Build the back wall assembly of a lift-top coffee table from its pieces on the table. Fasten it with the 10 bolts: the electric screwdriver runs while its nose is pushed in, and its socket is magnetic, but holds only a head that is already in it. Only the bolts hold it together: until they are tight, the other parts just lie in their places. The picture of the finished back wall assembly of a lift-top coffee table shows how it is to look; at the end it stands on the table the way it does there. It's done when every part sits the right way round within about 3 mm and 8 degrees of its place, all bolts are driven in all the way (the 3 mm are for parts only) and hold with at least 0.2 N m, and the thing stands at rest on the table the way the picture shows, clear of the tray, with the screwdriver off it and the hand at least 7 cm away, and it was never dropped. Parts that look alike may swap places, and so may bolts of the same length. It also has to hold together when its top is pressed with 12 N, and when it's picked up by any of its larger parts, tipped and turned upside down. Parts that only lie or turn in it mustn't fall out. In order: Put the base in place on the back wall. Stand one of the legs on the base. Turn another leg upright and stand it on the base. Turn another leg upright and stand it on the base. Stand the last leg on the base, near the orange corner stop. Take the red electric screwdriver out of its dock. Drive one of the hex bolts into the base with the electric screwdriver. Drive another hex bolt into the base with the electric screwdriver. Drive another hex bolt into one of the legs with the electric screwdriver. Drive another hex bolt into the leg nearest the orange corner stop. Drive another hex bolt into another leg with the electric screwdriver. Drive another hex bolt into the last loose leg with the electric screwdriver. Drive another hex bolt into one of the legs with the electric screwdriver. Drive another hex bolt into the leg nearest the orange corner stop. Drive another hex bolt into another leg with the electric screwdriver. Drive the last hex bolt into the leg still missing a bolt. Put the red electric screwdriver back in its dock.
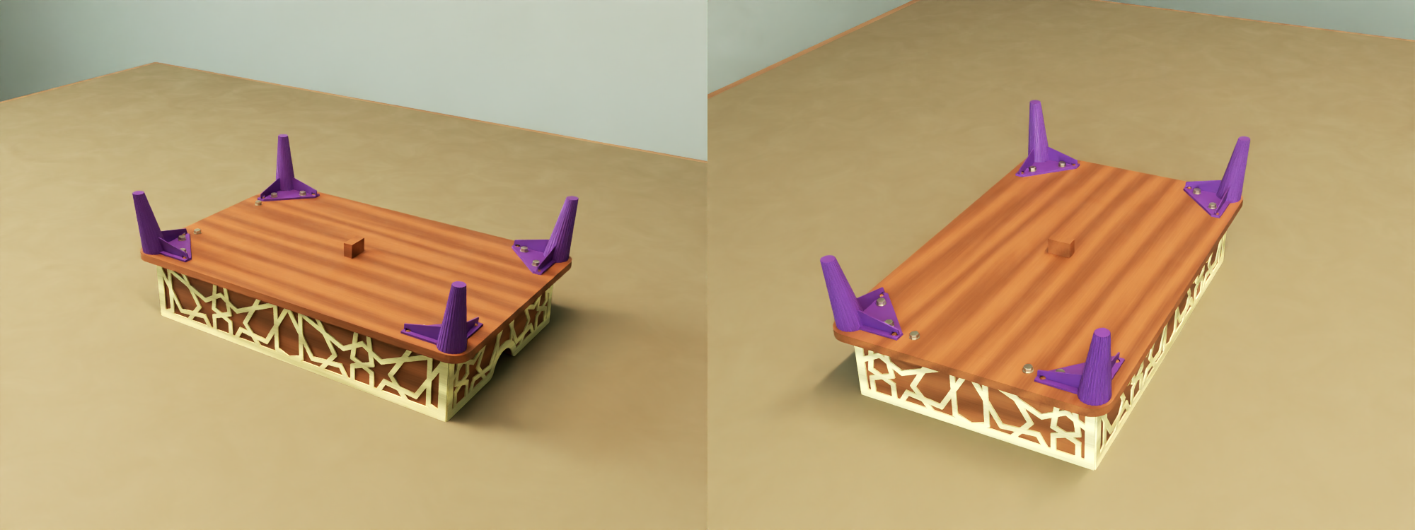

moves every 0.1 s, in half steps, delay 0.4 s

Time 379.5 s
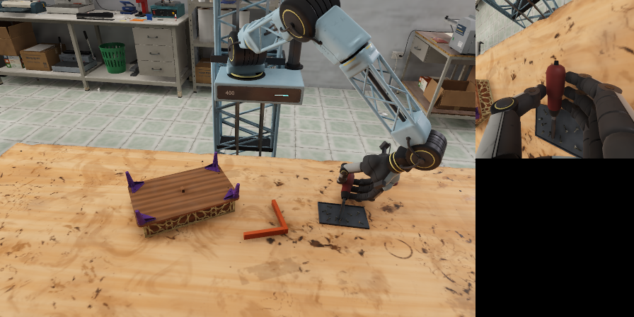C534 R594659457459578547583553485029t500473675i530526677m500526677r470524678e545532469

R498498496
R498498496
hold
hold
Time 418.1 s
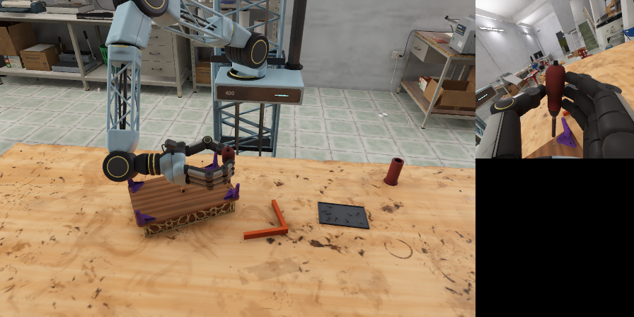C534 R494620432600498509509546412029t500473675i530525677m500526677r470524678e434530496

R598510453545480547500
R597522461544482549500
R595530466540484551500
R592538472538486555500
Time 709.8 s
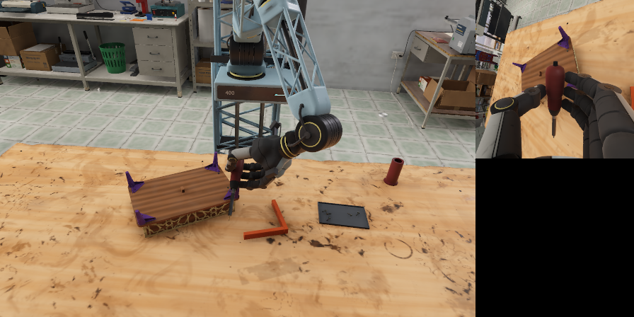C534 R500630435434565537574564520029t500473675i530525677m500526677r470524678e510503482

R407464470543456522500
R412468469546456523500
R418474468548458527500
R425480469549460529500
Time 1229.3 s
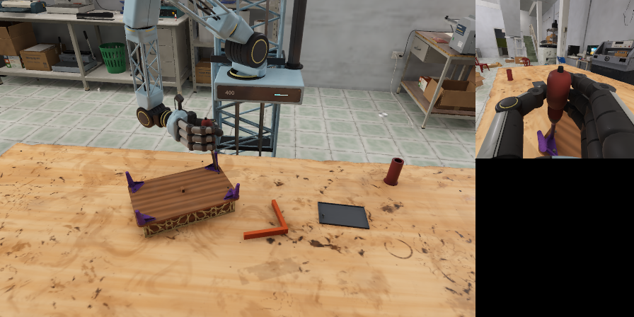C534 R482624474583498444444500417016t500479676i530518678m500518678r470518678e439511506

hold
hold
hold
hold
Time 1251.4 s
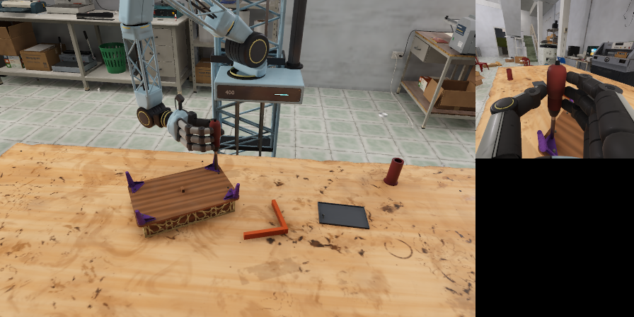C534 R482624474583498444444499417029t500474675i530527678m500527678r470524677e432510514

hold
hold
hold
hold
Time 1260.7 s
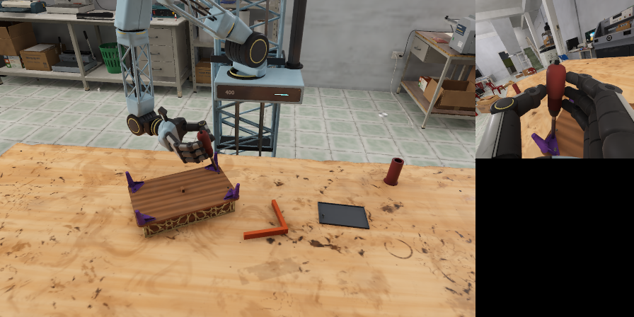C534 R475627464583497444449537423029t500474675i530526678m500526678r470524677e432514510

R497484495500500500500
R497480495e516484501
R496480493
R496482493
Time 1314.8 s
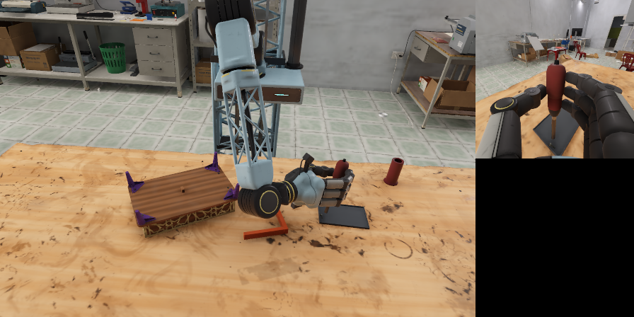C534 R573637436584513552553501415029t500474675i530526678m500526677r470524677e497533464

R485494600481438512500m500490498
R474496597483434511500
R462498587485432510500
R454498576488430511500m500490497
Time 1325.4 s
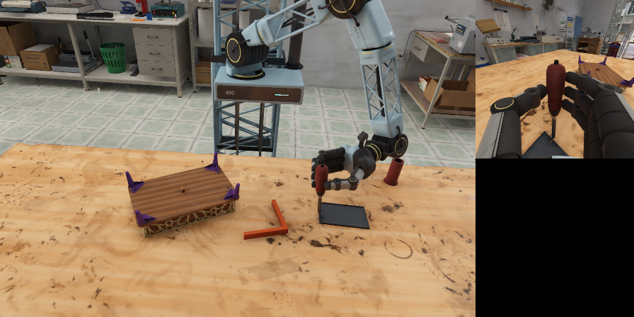C534 R564637432415513449448502586029t500474675i530526678m500526678r470524677e578523491

R505498502
R505498502
hold
hold
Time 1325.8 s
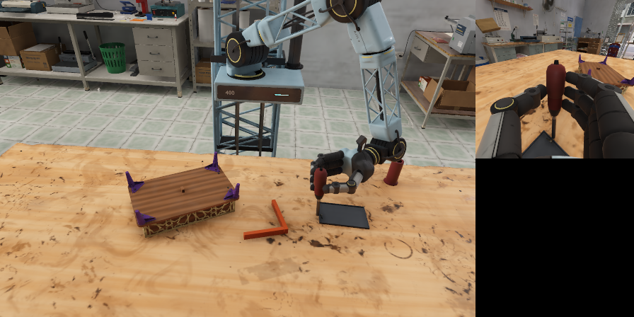C534 R563639432415513449448502586029t500474675i530526678m500526678r470524677e579525490

hold
R498500501
hold
hold
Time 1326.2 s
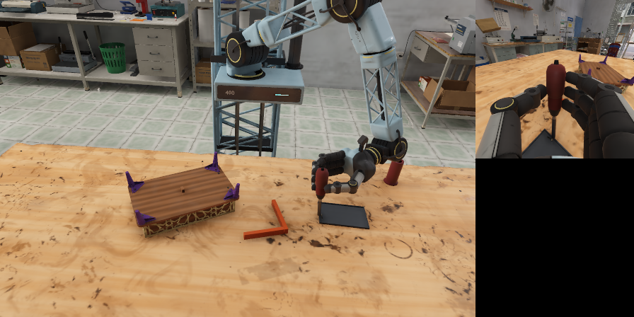C534 R564639432415513448448502586029t500474675i530526678m500526678r470524677e579525490

hold
R498500501
hold
hold
Rr500492498
hold
hold
hold
hold
hold
hold
hold
hold
hold
hold
hold
hold
hold
hold
hold
hold
hold
hold
Rt500518494
hold
hold
Ri500489496
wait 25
Rm500489496
hold
hold
Ri500490497
hold
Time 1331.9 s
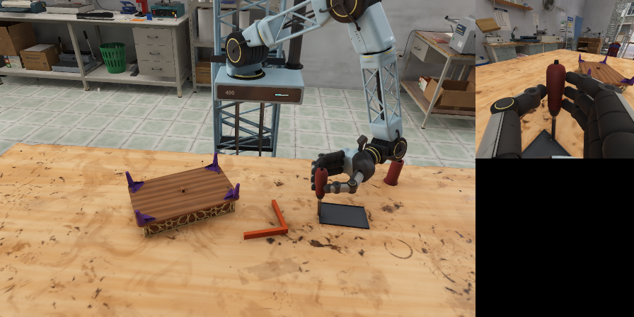C534 R564639432415513448448502586029t500474675i530526677m500526678r470524677e579525490

Rm500489497
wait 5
R499500498
hold
R502500499
R504500500
R505500502
hold
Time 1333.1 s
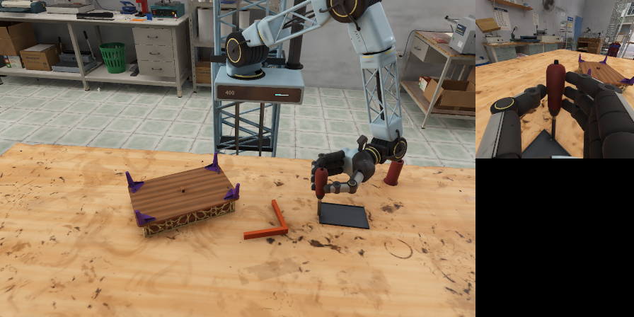C534 R564639432415513448448502586029t500474675i530526677m500526678r470524677e579525490

Rt500518493
R497500499
hold
hold
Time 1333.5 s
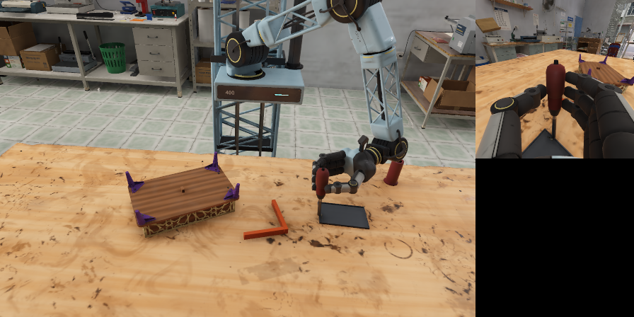C534 R565639432415513449448502586029t500474675i530526677m500526678r470524677e579525490

R498500501
hold
hold
hold
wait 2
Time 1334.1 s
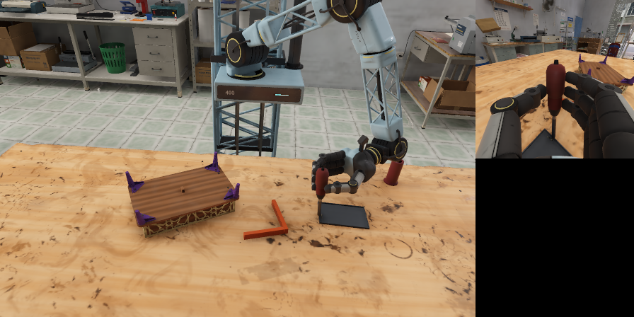C534 R564639432415513449448502586029t500474675i530526677m500526678r470524677e579525490

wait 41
Rr500491497
hold
hold
hold
hold
hold
hold
hold
hold
Rt500519493
hold
hold
hold
hold
hold
hold
hold
Ri500491498
hold
R499500498
R502500499i500490497
R504500500e497504495
R505500502
hold
hold
hold
R498500501
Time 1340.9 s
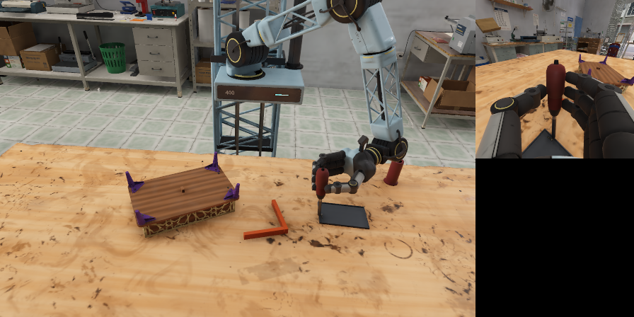C534 R565639432415513449448502586029t500474675i530526678m500526678r470524677e579526490

hold
hold
hold
hold
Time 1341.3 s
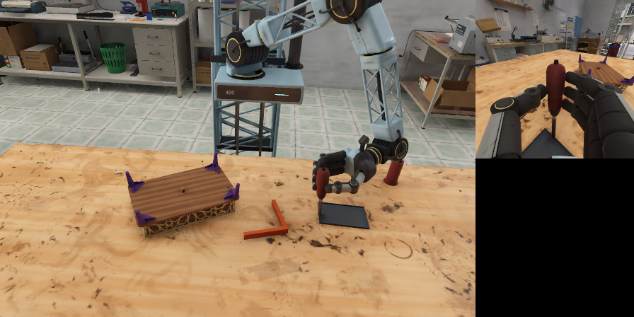C534 R565639432415513449448502586029t500474675i530526678m500526678r470524677e579526490

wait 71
R500494500
R500488500
R500484500
R498484501
R497488504496504497500
R497490506494508497500
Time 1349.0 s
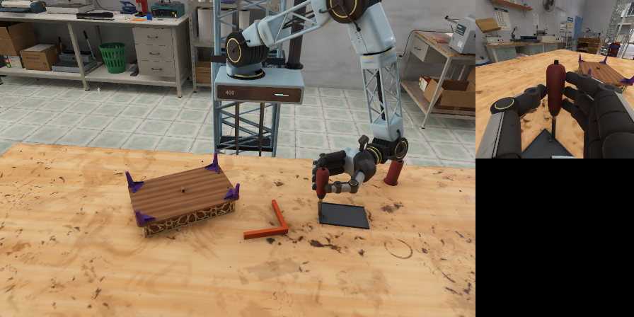C534 R565639432415513448448502586029t500474675i530526678m500526678r470524677e579525490

R495492516489518492500
R491494525482528487500
R487498536475540482500
R486500543469546480500
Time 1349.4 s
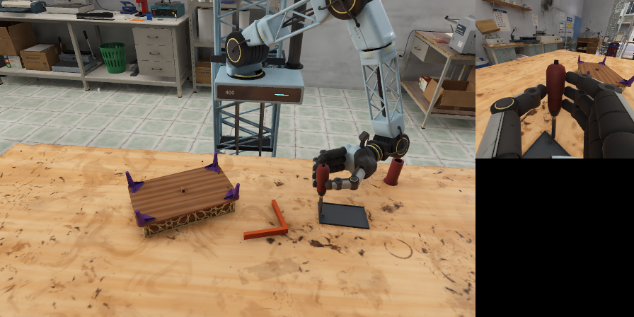C534 R564636433415513450450504586029t500474675i530526678m500526678r470524677e578523491

R490506550466552477500
R494510553465554476500
R500514552465556476500
R505518552465556476500
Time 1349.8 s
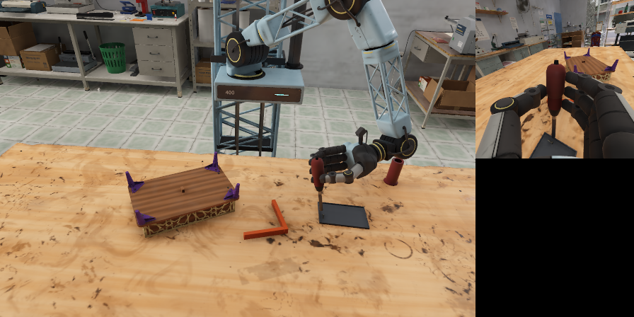C534 R562635439407516467470520593029t500474675i530526678m500526678r470524677e577523490

R510522549465556476500
R513524547465556476500m500489497
R519526544465556476500
R525528543465556473500
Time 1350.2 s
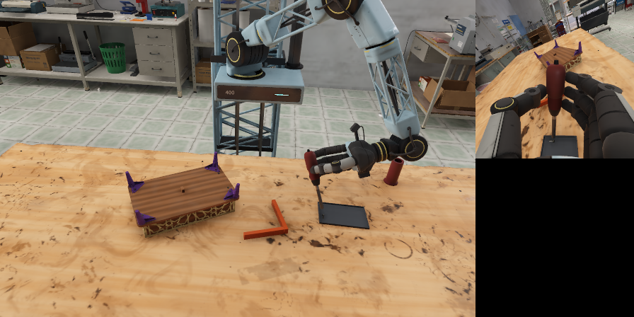C534 R562638450404528497510545589029t500474675i530526678m500526678r470524677e575523489

R529530539465556473500
R531530533465556473500
R535532527465554476500
R536532522466552475500
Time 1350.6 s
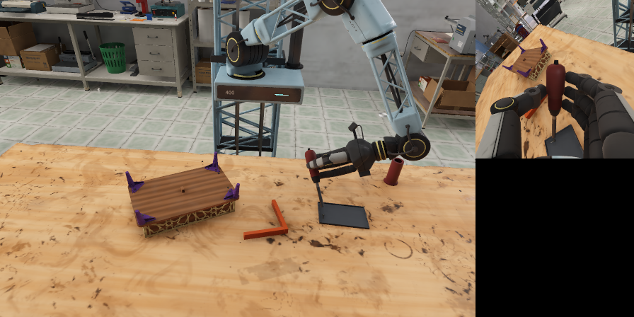C534 R565644460414546523549560564029t500474675i530526678m500526678r470524677e571520488

R534528514470546477500
R527522508476536481500
R519518506485524488500i500491498
R511514503492514493500
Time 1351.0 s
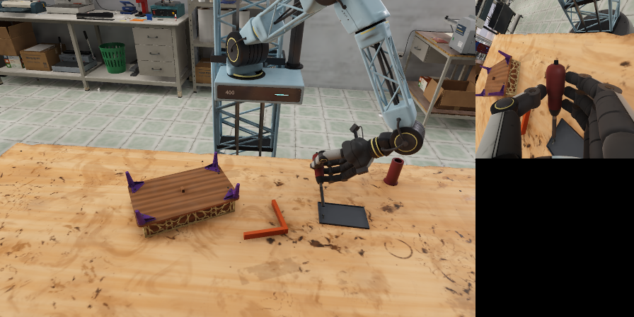C534 R573651467435566537576560525029t500474675i530526678m500527678r470525677e565514488

R504506500495506496500
R502500499
Ri500490497
hold
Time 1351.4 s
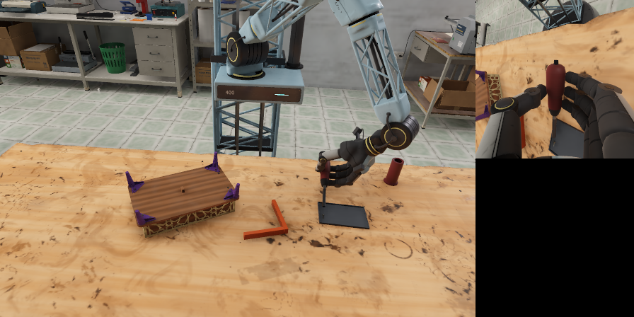C534 R578656469451578540584554498029t500474675i530526678m500527678r470525677e561510489

hold
hold
hold
hold
hold
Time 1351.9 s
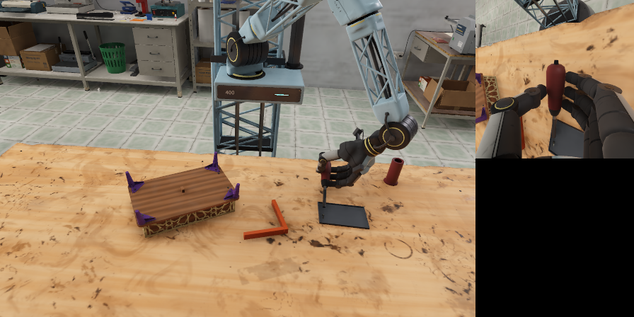C534 R578657469453579539585552497029t500474675i530526678m500527678r470525677e560509489

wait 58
R498500496
R496502493
R494504485
R494504480
R493506479
R495506482
R496504488
R498502492
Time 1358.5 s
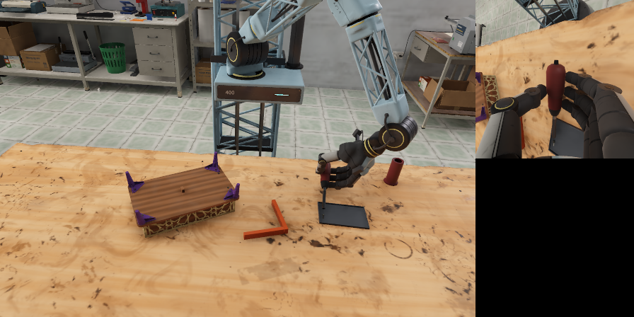C534 R578657468453579539585552497029t500474675i530526678m500527678r470525677e560510489

R498502492
R498502492
R498502492
R499502494
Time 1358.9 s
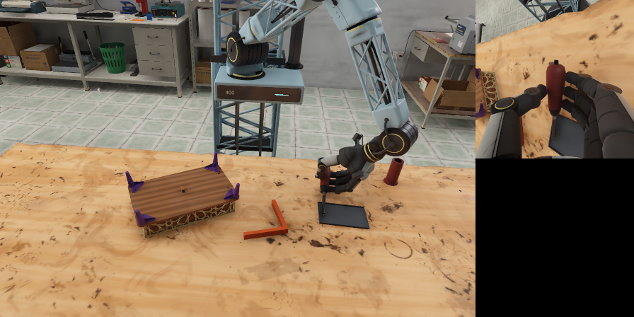C534 R577659464453579539585552497029t500474675i530526678m500527678r470525677e559512487

R498502492
R497500490
R497500490
hold
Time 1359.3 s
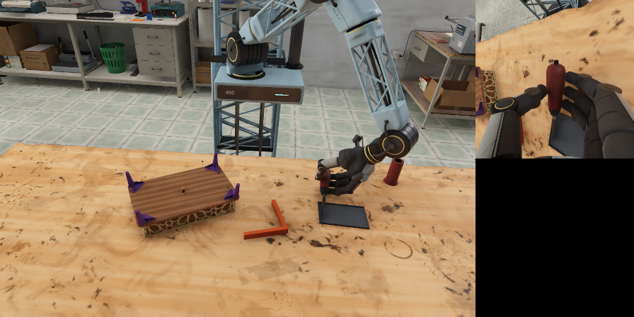C534 R577659463453579539585552497029t500474675i530526678m500527678r470525677e559513486

hold
hold
hold
hold
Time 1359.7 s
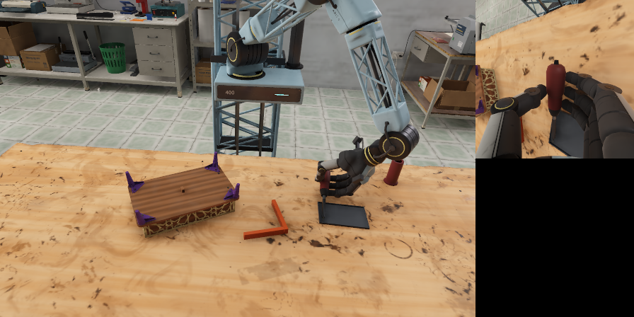C534 R576660461453579539585552496029t500474675i530526678m500527678r470524677e559514485

hold
R499498498
hold
hold
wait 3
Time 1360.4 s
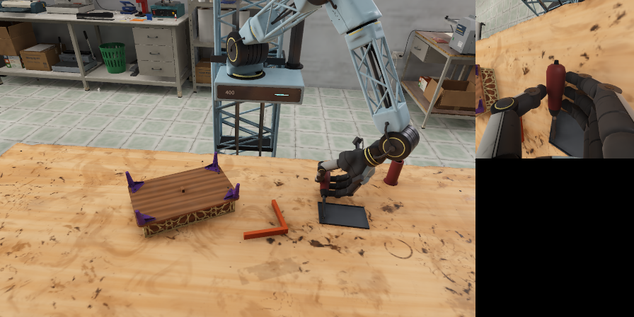C534 R576660460453579539585552496029t500474675i530526678m500527678r470524677e559514485

hold
hold
Rr500492498
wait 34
R501498497
R500498496
R499498494
R497500495
R497500495
R498498496
hold
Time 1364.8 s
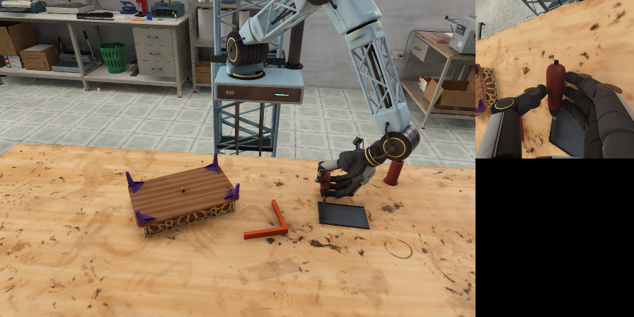C534 R576660460453579539585552496029t500474675i530526678m500527678r470525677e559514485

hold
R500498500
R501494502
R502490504
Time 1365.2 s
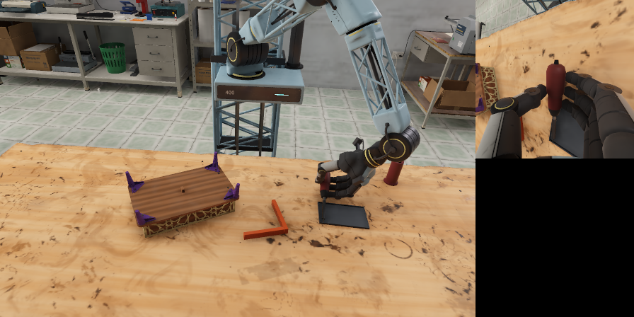C534 R576660459453579539585552496029t500474675i530526678m500527678r470525677e559515485

R501482506t500518493
R501470506r500491497
R500466504
R499474503
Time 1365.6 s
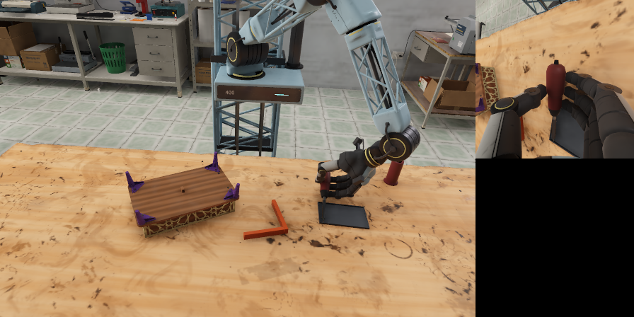C534 R576659459453579539585552496029t500474675i530526678m500527678r470525677e559514485

R499486503
hold
hold
hold
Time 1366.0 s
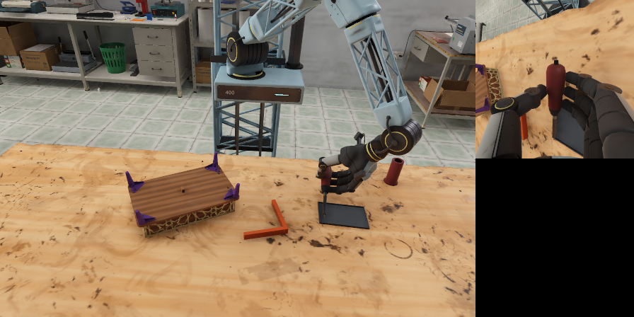C534 R576655460453579539585552497029t500474675i530526678m500527678r470525677e558511487

hold
hold
hold
hold
hold
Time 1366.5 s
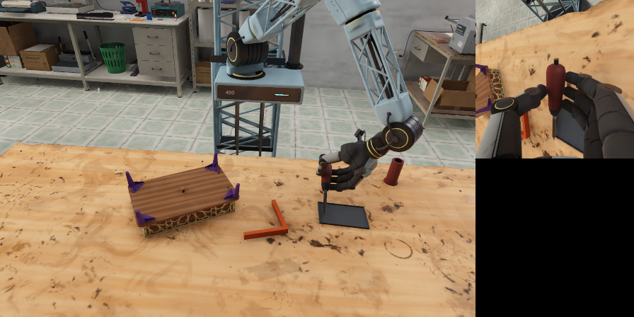C534 R576653460453579539585552497029t500474675i530526678m500527678r470525677e557510488

hold
hold
hold
hold
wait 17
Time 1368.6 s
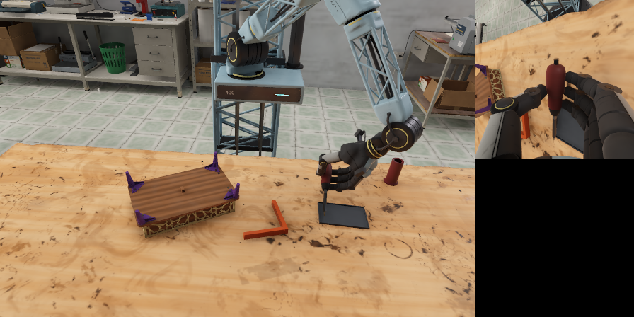C534 R576653460453579539585552497029t500474675i530526678m500527678r470525677e557510488

hold
hold
Rr500490497
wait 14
R498492501
R497484504
R488470502501498502500
R472458499504494503500
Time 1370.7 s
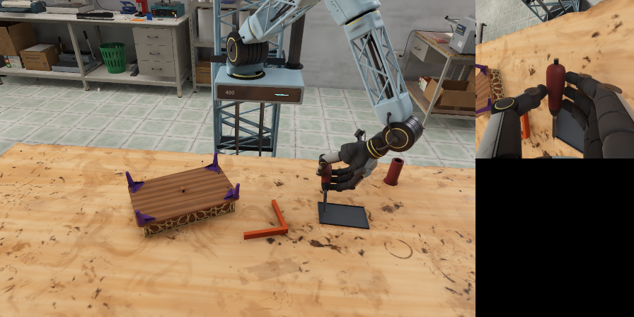C534 R576653460453579539585552497029t500474675i530526678m500527678r470525677e557510488

R447450489505490504500
R425450483508486507500
R411450477510482511500
R407454477513480511500
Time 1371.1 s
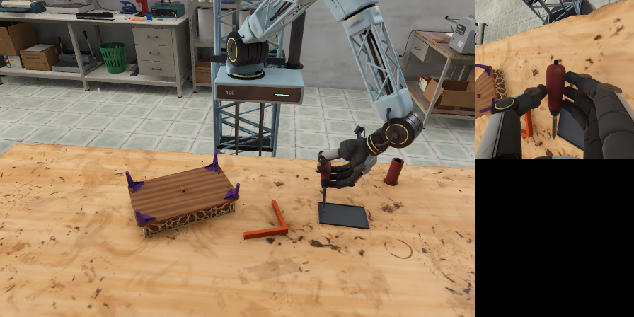C534 R574649461452579539585553498029t500474675i530526678m500527678r470525677e557508489

R405456478513480511500
R400460478515480510500
R399464479515480510500
R397464480517480511500i500489497
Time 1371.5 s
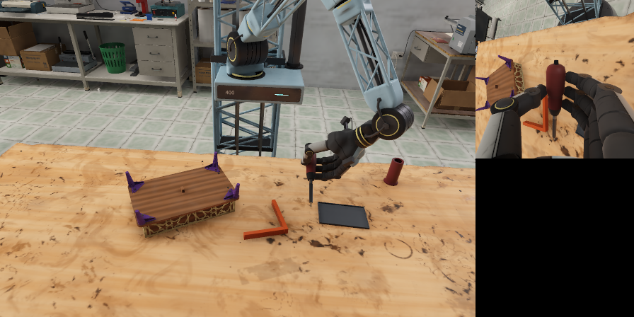C534 R559639457444574538582557510029t500474675i530526678m500527678r470525677e551502491

R397464484517482511500
R397468484518482513500
R398468486518482513500
R398466486520482512500
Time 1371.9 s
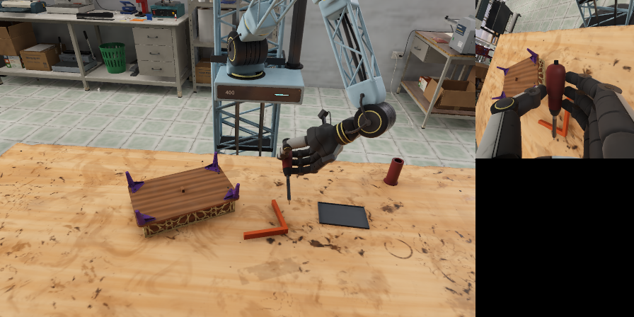C534 R538631453435566537576560527029t500474675i530526678m500527678r470525677e544499492

R397466489522482511500
R394466492522482511500
R394468492524482512500
R393470493524482512500
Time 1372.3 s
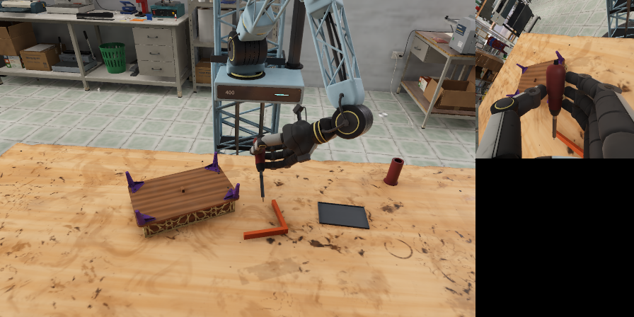C534 R517624449425556536567560544029t500474675i530526678m500527678r470525677e538497491

R393474495527484513500
R394474497527484513500
R393478498529484512500e465506489
R390480501532484513500
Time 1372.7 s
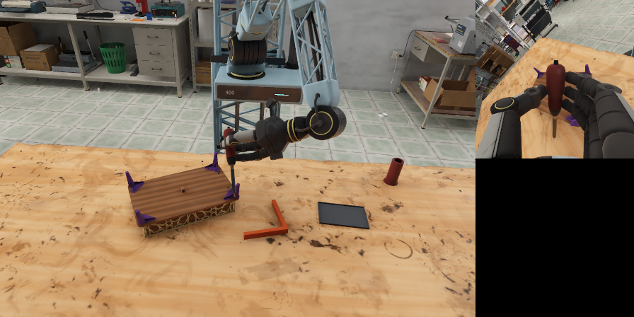C534 R495617448418545535556556561029t500474675i530526678m500527678r470525677e531495491

R388486502533486512500
R390490506534486514500
R389494508536486513500
R389500508539486514500
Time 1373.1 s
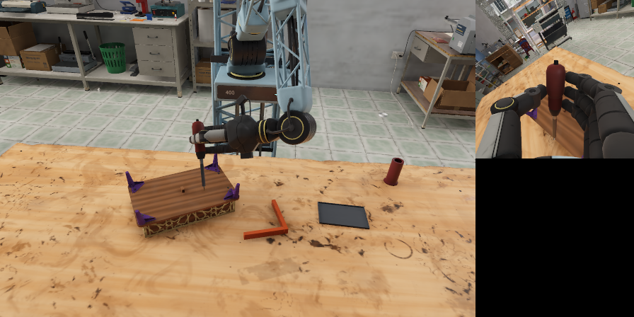C534 R473612447411531533545546577029t500474675i530526678m500527678r470525677e525496490

R393510511540488513500
R398520513540488511500
R416532512531490508500e467546463
R436540511522494507500t500517494
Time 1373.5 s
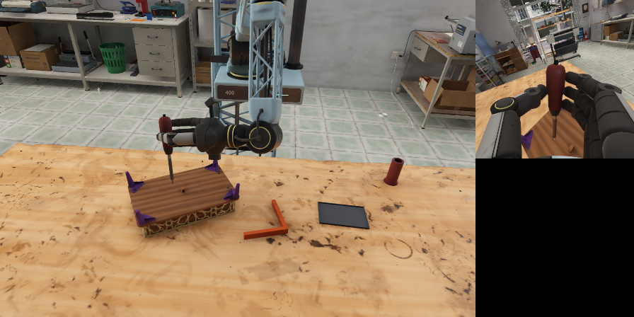C534 R450610448406515531534528590029t500474675i530526678m500527678r470525677e518499486

R463538506512496505500i500490497
R481528503
R494514501
hold
